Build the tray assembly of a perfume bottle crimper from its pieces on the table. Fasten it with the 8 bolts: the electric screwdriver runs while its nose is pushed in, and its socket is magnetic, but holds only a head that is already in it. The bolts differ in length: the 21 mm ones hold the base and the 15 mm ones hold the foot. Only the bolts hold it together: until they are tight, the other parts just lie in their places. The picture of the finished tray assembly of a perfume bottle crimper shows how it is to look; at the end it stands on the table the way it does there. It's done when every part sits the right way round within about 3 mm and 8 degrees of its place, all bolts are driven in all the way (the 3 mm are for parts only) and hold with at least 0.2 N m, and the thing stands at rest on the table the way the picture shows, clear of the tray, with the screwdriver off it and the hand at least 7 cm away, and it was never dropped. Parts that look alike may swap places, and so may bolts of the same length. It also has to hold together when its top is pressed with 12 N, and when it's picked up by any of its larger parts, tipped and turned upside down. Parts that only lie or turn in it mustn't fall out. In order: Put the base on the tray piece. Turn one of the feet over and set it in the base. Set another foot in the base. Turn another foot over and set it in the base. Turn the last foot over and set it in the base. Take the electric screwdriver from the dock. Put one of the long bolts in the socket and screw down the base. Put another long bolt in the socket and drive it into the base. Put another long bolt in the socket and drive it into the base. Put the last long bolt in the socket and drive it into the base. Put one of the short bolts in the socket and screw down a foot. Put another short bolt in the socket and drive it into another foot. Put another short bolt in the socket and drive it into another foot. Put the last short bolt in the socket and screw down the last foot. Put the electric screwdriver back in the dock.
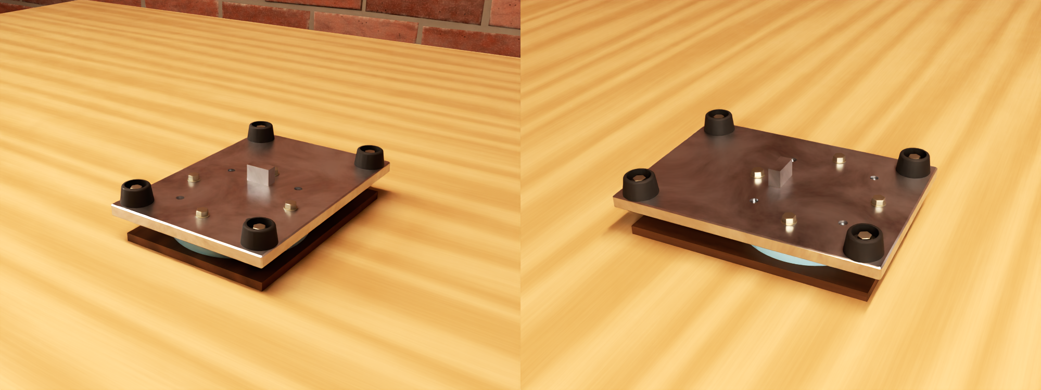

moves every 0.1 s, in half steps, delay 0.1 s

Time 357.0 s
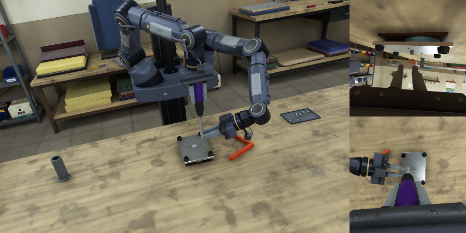C530 R508612461500600498403499476032e452537516 L510654467410543511488501401017e578591529

R474530453 L465534468496498485500
R482532473 L474532483
R492528488 L487528496499500496500
R496518497 L494520501
R500508502 L497512504
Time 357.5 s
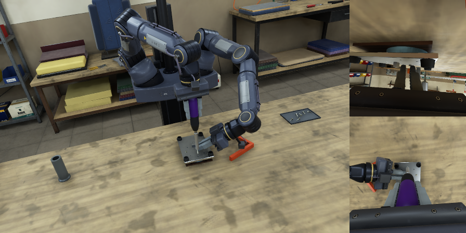C530 R503621452500600498403499476032e452544510 L503663461415551510489500401008e565596523

L500506502
L502504502
hold
hold
hold
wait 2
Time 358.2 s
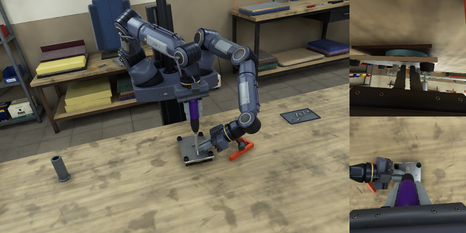C530 R503621452500600498403499476032e452544510 L503663460414551509489500401008e565597523

hold
hold
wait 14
R497500504
R497502508
R497502508
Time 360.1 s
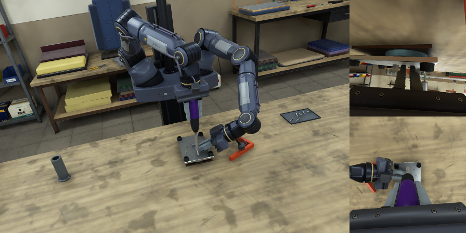C530 R503622452500600498403499476032e452544510 L503663460414551509489500401008e565597523

R499502504
R500502500
R498504502e495510491
R498502502
R497502504
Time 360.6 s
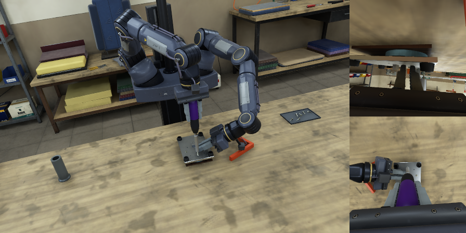C530 R503623452500600498403499476032e451545509 L503663460414551509489500401008e565597523

R500502502
R500502502
R500502502
R500504502
R500506500
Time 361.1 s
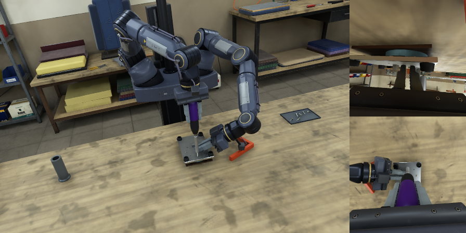C530 R503624452500600498403499476032e451545509 L503663461414551509489500401008e565597523

hold
hold
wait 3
R500498502
R500492502
R500492502
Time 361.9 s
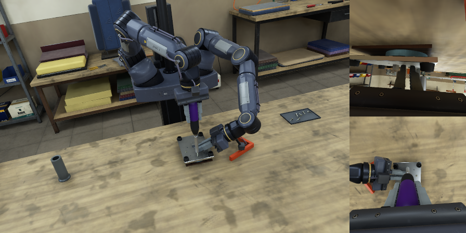C530 R503624452499600498403499476032e452545509 L503663461414551509489500401008e565597523

R500492500
hold
hold
hold
hold
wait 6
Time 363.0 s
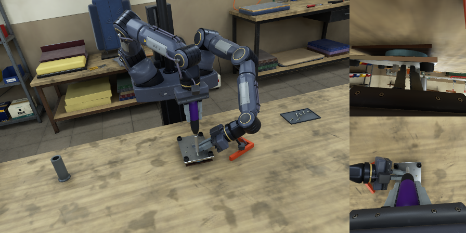C530 R503623452500600498403499476032e451545509 L503663460414551509489500401008e565597523

hold
R499496504
R497496506
hold
hold
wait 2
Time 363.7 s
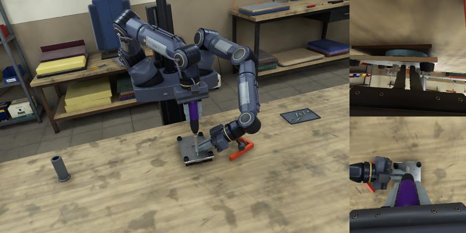C530 R503623452500600498403499476032e451545509 L503663460414551509489500401008e565597523

hold
hold
hold
R501498504
hold
R500496502
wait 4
R499500504
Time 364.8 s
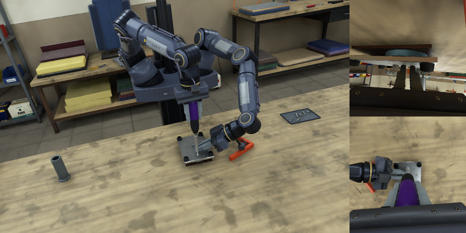C530 R503623453500600498403499476032e451545509 L503663460414551509489500401008e565597523

R499502504
R500502502
R500502502
R500504502
R500506502
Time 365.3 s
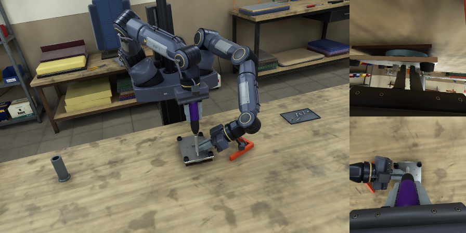C530 R503624453500600498403499476032e451545509 L503663461414551509489500401008e565597523

hold
hold
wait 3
R498502502
R498496502
R498490502
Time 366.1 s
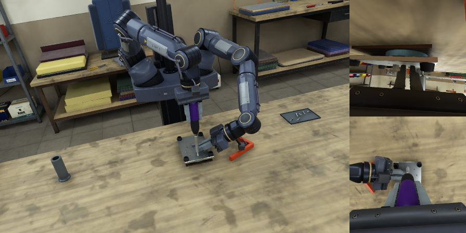C530 R503624453500600498403499476032e451545509 L503663461414551509489500401008e565597523

hold
hold
hold
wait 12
R502496502
hold
